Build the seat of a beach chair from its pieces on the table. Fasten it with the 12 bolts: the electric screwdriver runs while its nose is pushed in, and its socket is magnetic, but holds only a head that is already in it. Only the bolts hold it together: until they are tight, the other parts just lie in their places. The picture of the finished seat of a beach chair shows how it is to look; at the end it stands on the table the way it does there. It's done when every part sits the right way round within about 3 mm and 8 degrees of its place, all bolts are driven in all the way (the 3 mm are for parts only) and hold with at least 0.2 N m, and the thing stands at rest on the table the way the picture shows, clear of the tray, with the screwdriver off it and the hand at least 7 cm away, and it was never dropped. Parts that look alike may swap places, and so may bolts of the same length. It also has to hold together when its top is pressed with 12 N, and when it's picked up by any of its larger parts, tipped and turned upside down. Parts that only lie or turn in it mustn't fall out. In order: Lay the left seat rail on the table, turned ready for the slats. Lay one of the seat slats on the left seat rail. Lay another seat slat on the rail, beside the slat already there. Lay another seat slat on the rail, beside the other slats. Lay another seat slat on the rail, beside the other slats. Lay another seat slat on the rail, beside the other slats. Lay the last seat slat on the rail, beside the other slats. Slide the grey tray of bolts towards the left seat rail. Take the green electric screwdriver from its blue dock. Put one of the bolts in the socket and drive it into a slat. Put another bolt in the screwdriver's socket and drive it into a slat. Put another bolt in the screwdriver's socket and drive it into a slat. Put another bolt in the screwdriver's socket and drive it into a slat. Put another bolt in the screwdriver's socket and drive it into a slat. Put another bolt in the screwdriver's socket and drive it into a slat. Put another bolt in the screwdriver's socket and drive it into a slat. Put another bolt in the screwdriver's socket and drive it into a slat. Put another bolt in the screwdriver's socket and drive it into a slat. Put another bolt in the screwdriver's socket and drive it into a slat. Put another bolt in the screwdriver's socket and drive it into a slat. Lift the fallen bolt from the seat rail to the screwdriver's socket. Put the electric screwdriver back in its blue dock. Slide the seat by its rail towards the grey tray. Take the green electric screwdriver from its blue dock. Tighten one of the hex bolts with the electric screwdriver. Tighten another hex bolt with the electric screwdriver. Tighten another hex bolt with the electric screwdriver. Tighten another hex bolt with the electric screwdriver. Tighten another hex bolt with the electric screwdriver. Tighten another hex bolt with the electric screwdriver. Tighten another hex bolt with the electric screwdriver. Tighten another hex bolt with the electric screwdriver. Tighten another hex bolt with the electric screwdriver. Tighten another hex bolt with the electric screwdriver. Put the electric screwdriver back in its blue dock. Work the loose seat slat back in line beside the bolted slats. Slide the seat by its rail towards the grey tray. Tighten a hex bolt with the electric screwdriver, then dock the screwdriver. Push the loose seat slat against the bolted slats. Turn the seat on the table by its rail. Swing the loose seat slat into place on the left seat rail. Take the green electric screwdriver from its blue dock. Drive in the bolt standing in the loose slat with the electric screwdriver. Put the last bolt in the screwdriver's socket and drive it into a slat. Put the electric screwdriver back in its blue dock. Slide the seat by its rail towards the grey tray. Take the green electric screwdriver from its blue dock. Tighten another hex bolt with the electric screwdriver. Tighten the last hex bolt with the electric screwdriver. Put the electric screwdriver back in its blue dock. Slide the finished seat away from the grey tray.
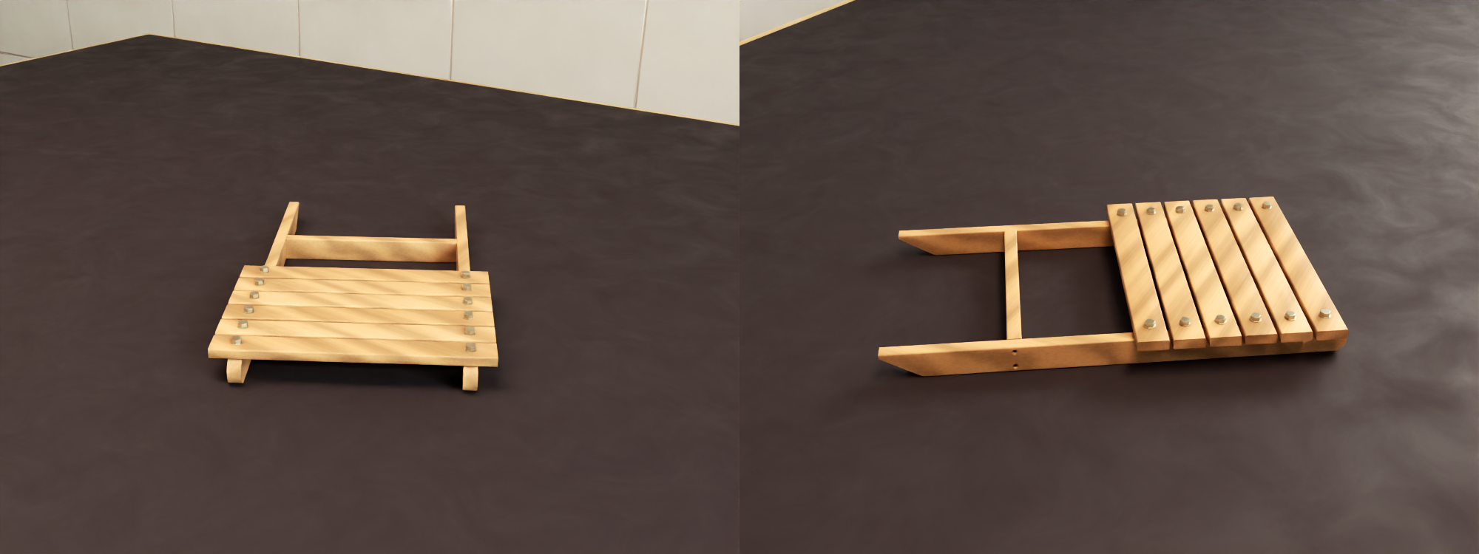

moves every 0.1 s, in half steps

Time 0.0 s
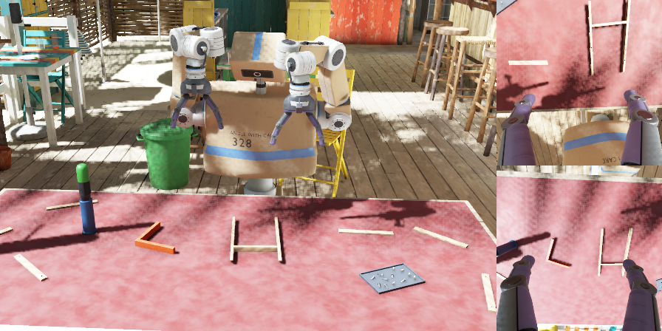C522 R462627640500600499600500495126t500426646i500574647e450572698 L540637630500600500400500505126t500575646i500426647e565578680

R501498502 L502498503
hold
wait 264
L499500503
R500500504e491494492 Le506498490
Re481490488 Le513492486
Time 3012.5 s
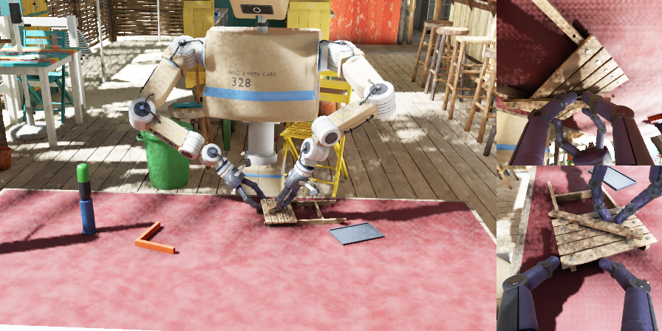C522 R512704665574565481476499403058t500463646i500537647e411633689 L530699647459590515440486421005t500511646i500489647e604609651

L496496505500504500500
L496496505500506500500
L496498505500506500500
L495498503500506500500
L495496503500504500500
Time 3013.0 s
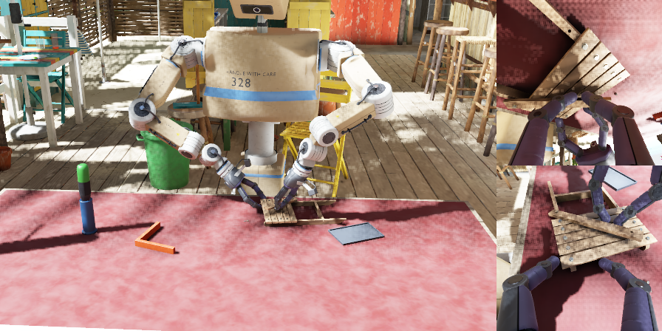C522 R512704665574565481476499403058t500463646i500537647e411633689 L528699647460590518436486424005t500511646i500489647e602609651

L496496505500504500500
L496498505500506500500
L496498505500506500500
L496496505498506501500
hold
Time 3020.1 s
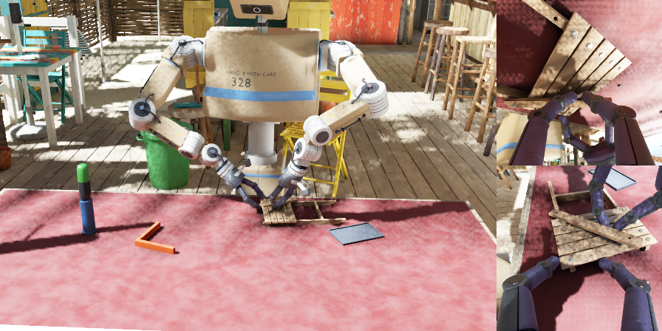C522 R512704665574565481476499403058t500463646i500537647e411633689 L526698649463590522427486433006t500512645i500490647e598608649

L496498505500504500500t500500501
L496498505500504500500
L496498505500506500500i500499499
L496498505500506500500
hold
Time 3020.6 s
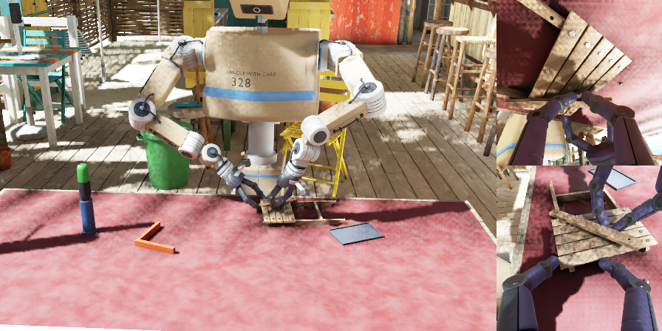C522 R512704665574565481476499403058t500462646i500537646e411633689 L525698649464590524424486436006t500511646i500489646e596608649

Rt500501500 L499498505i500499500
hold
Lt500496499i500504499
Lt500493497i500509497
Rt500502500 Lt500492497i500510496
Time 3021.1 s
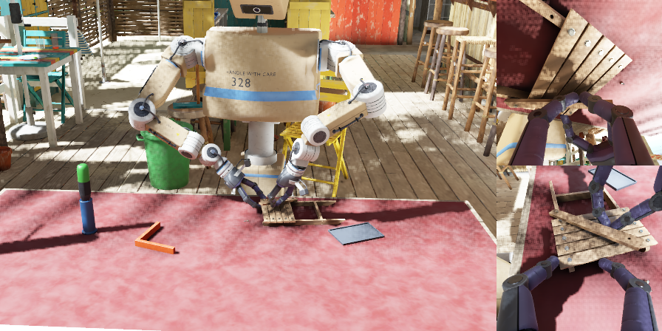C522 R512704665574565481476499403058t500462646i500537646e411633689 L525698650464590524424486436000t500507644i500493645e596608649

Lt500496499i500506498
Lt500499500i500502500
Lt500501500i500500501
Lt500502500
Li500499500
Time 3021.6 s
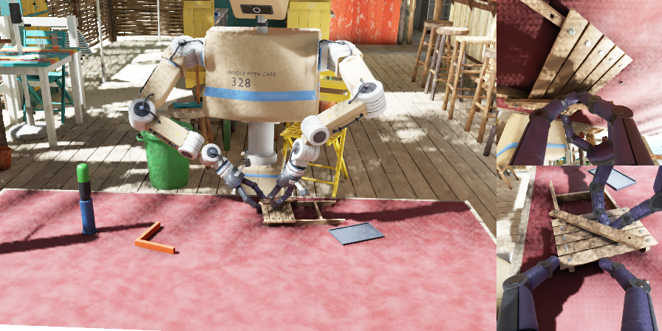C522 R512704665574565481476499403058t500463646i500537647e411633689 L525699650464590524424486436000t500508645i500493645e596608649

Ri500499500 Lt500502501
Rt500502499 Li500498501
hold
hold
Lt500501500
Rt500502500
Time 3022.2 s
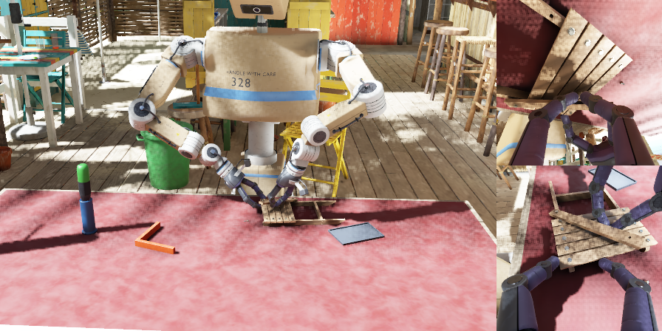C522 R512704665574565481476499403057t500463646i500537647e411633689 L525699650464590524424486436002t500509645i500491646e596608649

Li500499500
hold
hold
hold
hold
hold
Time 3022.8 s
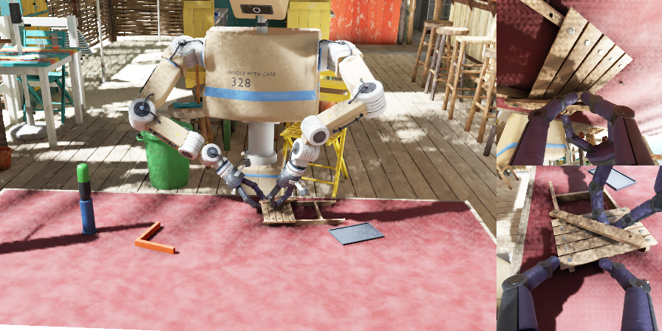C522 R512704665574565481476499403057t500463646i500537647e411633689 L525699650464590524424486436003t500510645i500491646e595608649

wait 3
Rt500502501
hold
hold
Li500501500
hold
Rt500501499
hold
Li500499500
